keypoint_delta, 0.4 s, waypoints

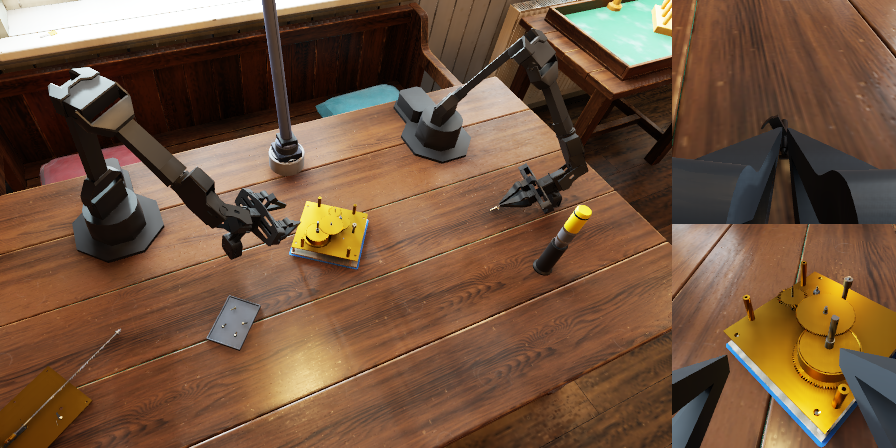R -44 888 718, 66 56 49, 60 0 -80, 60. L 533 976 867, -79 59 -16, -21 -1 98, 3. Camera 1001, 6 78 62, 100 -7 0

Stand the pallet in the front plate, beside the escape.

R500500500500500500500500500 L499479496501501499499501508
